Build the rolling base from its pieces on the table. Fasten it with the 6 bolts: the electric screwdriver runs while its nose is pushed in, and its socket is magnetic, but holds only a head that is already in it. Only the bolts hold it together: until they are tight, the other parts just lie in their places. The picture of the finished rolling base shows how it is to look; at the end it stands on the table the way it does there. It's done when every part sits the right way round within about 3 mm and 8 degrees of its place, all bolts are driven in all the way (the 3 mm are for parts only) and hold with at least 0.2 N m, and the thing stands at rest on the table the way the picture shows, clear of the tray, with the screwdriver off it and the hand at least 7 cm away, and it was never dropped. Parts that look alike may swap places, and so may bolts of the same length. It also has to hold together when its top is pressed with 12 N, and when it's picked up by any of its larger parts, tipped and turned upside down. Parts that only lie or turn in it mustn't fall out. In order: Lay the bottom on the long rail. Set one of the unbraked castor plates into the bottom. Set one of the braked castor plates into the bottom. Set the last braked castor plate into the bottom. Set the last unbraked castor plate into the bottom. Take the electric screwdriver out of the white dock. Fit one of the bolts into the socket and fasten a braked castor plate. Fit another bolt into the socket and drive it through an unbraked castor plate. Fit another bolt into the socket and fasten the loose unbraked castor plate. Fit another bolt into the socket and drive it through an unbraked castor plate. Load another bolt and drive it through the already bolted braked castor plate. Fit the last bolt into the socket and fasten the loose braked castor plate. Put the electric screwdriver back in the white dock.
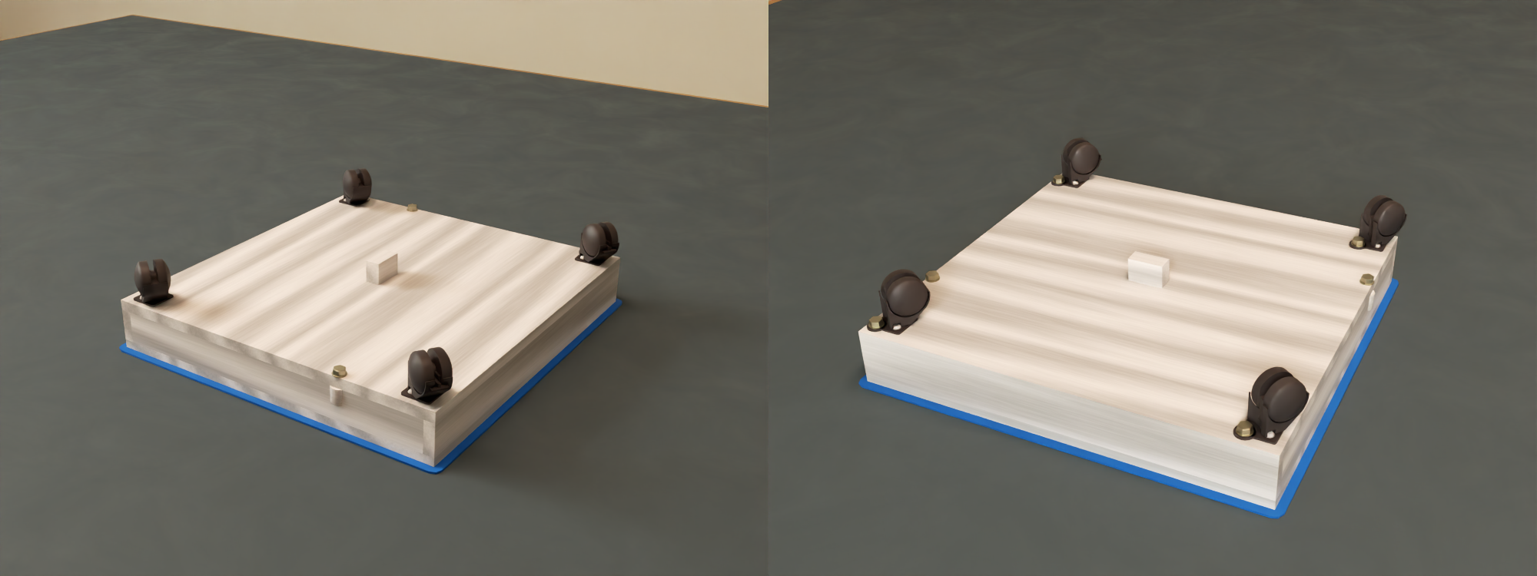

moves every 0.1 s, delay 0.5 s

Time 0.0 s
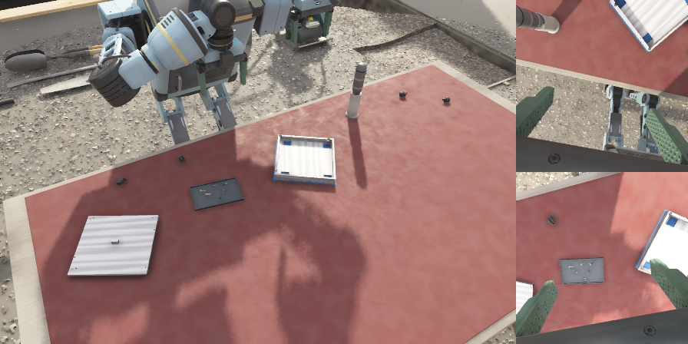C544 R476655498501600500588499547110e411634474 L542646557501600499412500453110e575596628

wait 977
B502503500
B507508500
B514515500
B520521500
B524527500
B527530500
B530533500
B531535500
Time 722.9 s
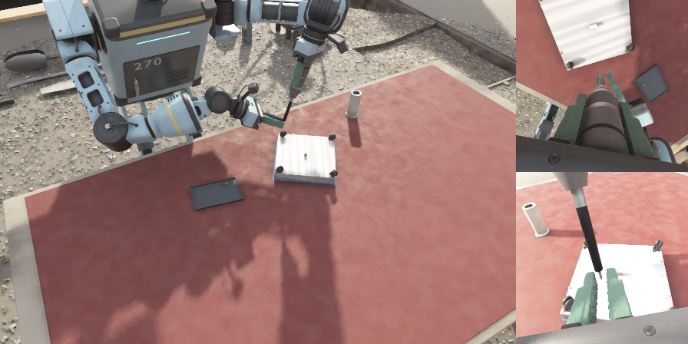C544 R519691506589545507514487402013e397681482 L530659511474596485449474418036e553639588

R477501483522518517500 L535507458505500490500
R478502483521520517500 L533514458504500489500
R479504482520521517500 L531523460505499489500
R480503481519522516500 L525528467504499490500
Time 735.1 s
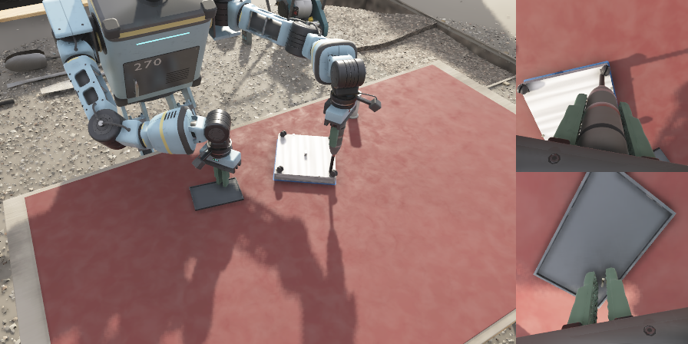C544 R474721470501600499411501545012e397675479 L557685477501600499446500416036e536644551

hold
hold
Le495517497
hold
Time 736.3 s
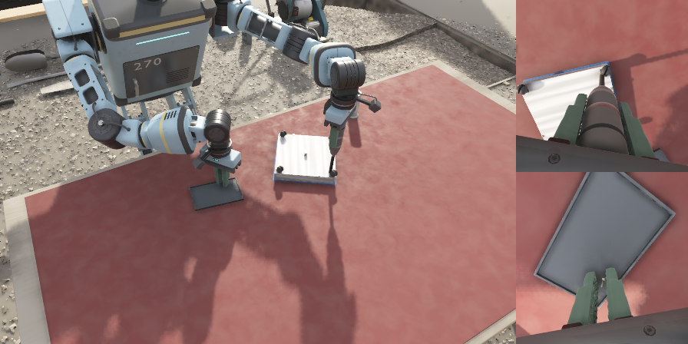C544 R474721470501600499411501545012e397675479 L557685477501600499446500416036e534648549

hold
hold
hold
L501506500
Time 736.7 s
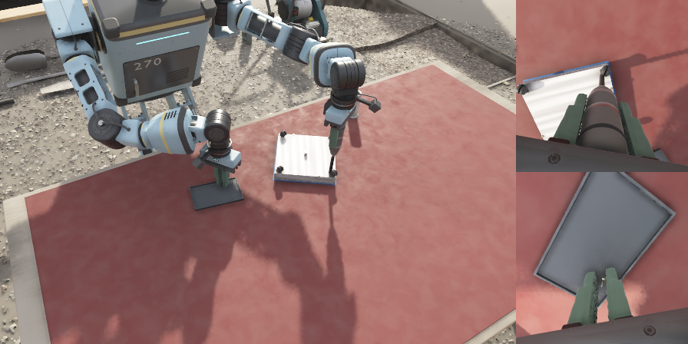C544 R474721470501600499411501545012e397675479 L557685477501600499446500416036e534648549

hold
hold
hold
hold
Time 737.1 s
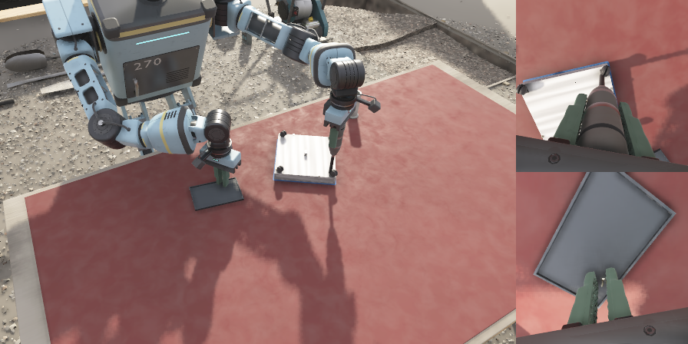C544 R474721470501600499411501545012e397675479 L557686477501600499446500416036e534648549

hold
hold
hold
L501506500
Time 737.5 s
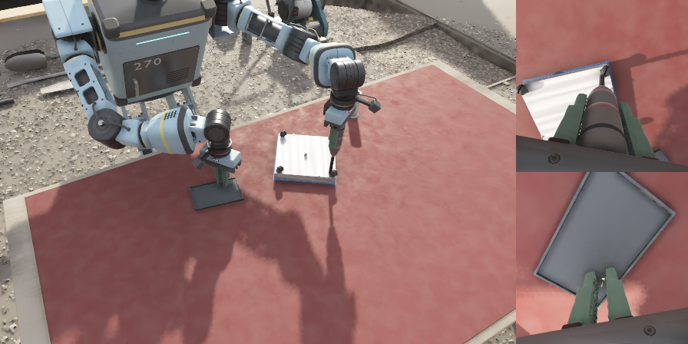C544 R474721470501600499411501545012e397675479 L557686477501600499446500416036e534648549

hold
hold
hold
hold
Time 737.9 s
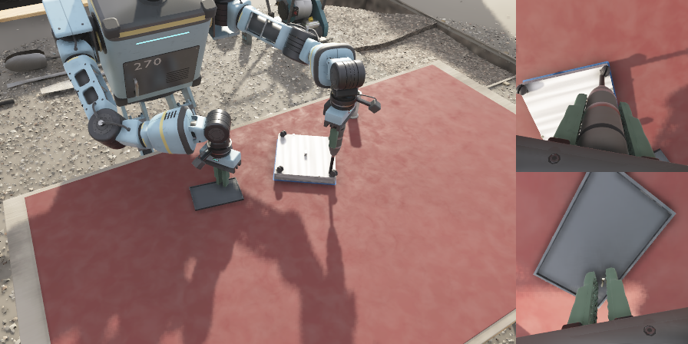C544 R474721470501600499411501545012e397675479 L557686477501600499446500416036e534648549

hold
hold
hold
hold
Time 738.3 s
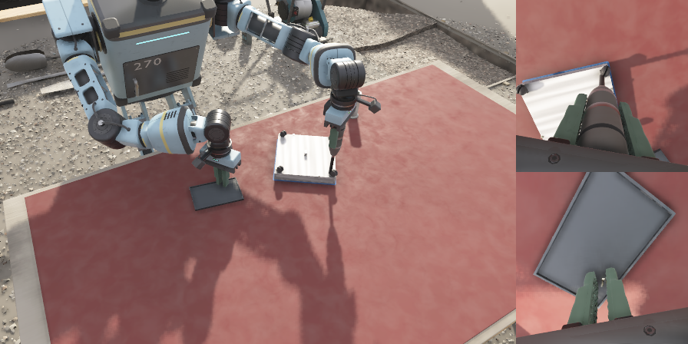C544 R474721470501600499411501545012e397675479 L557686477501600499446500416036e534648549

hold
L500506500
hold
hold
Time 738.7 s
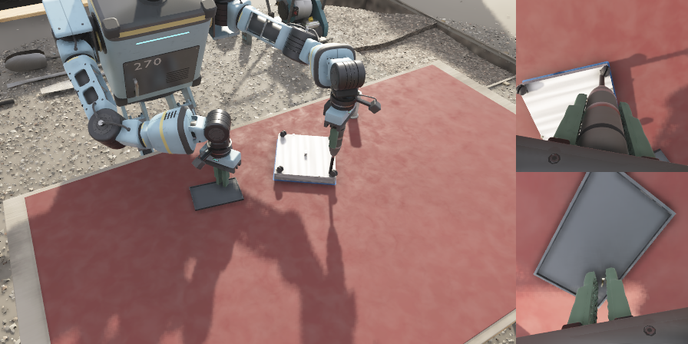C544 R474721470501600499411501545012e397675479 L557686477501600499446500416036e534648549

hold
hold
hold
L501506500
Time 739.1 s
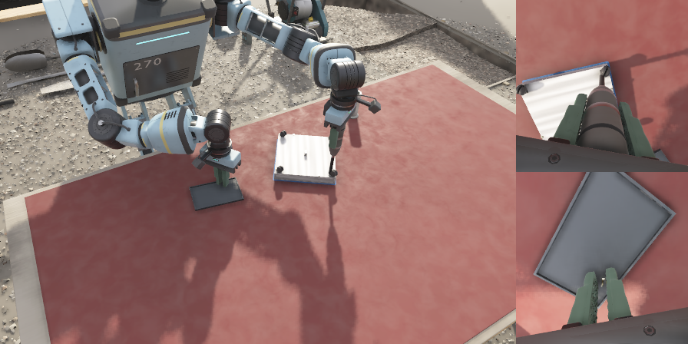C544 R474721470501600499411501545012e397675479 L557686477501600499446500416036e534648549

hold
hold
hold
hold
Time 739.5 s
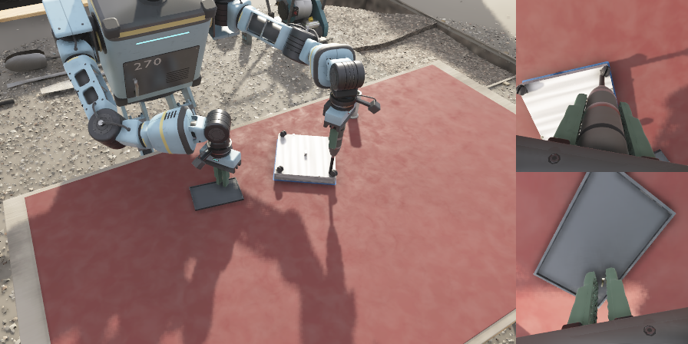C544 R474721470501600499411501545012e397675479 L557686477501600499447500415036e534648549

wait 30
R500502500
R500503499
R500504499501499500500
R500504499
R500504500
R500505500
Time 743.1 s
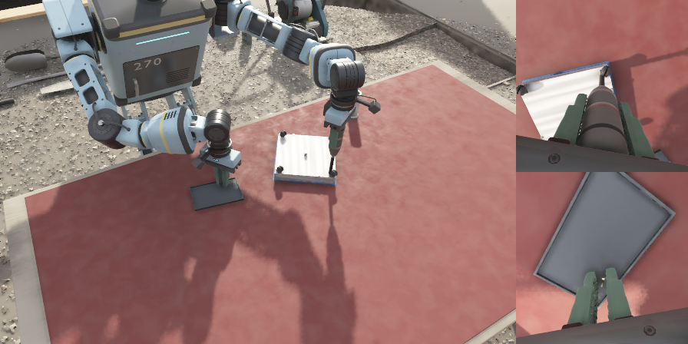C544 R474721470501600499411501545012e397675479 L557686477501600499446500416036e534648549

R501505500
R501504500
R500503500
R500504499
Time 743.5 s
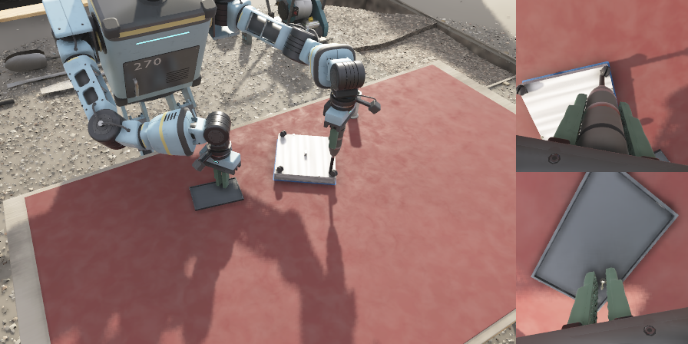C544 R474722470501600500410501544012e397676479 L557686477501600499446500416036e534648549

R500504499
R500500500
hold
hold
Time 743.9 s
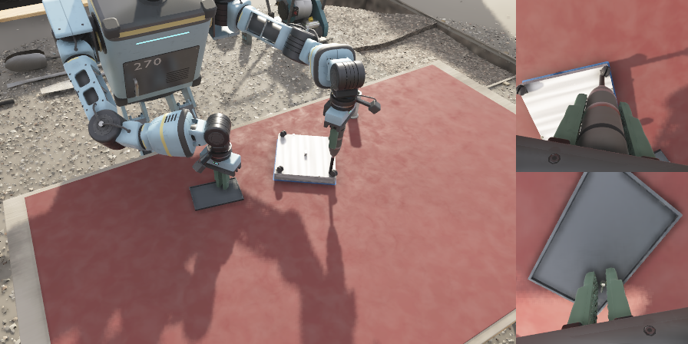C544 R474724470501600500410501544012e397676479 L557686477501600499446500416036e534648549

hold
hold
R501501499500500500497
hold
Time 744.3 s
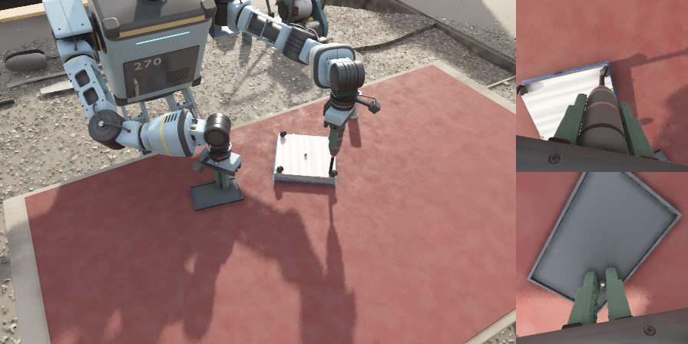C544 R474724470501600500410500544012e397676479 L557686477501600499446500416036e534648550

R501500500500500500497
hold
hold
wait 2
R500501499
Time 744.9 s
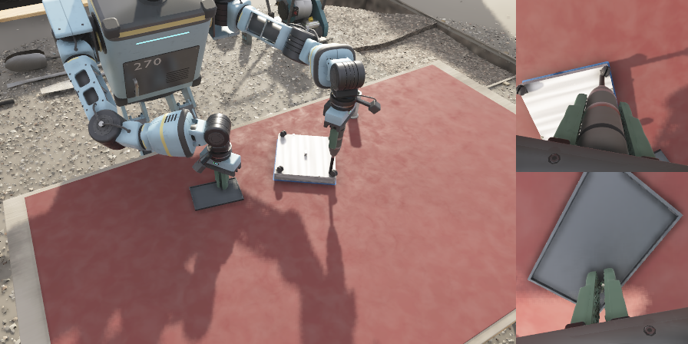C544 R474724470501600500410501544007e397676479 L557686477501600499446500416036e534648549

hold
hold
hold
hold
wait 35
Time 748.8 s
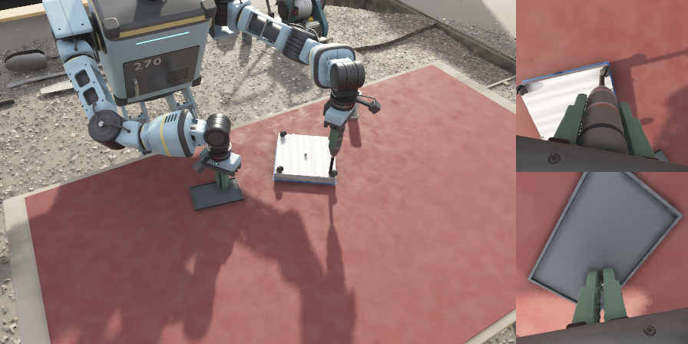C544 R474724470501600500410501544006e397676479 L557686477501600499446500416036e534648549

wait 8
R500497500
R501493500
R503493496
R505497493
R505500490
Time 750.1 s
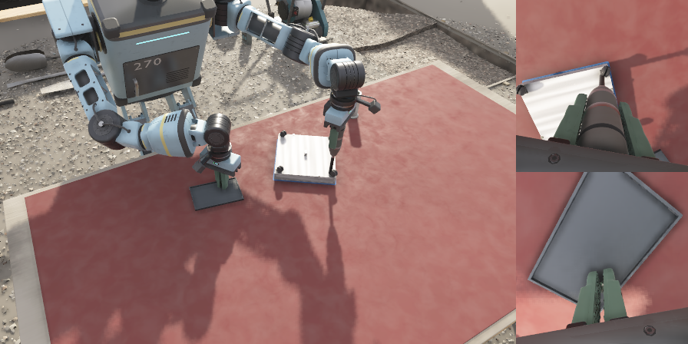C544 R474724470501600500410501544006e397676479 L557686477501600499446500416036e534648549

R505501490
R504504493
R503507498
R501506500
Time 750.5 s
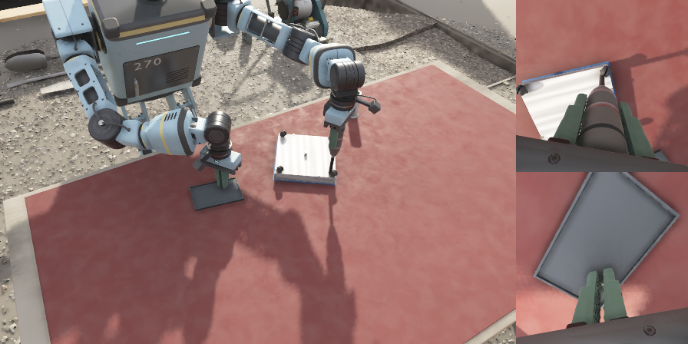C544 R474722469501600500410501544006e397675479 L557686477501600499446500416036e534648549

R500503500500500500507
hold
hold
R501498499
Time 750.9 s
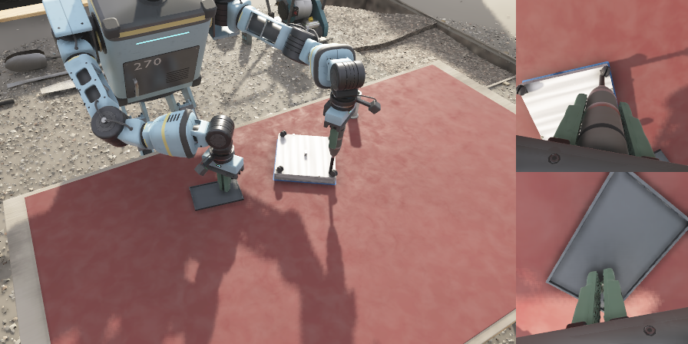C544 R476723466500600500410500544006e400674479 L557686477501600499446500416036e534648549

R501494500
R502493503
R504496507
R505498509500499500500
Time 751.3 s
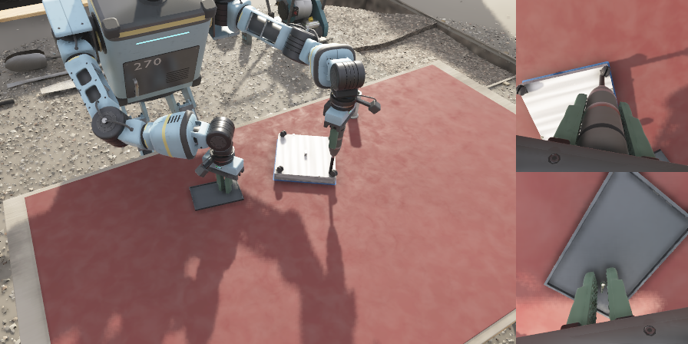C544 R476724466501600500410501544013e400674480 L557686477501600499446500416036e534648549

R505498510
R503499506
hold
hold
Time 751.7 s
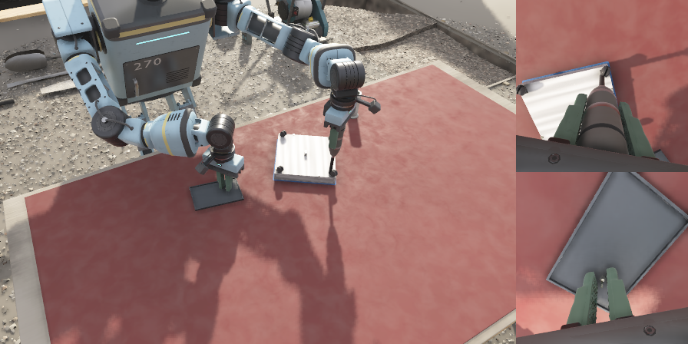C544 R476722467501600500410501544013e400673480 L557686477501600499446500416036e534648549

hold
Re499493496
hold
hold
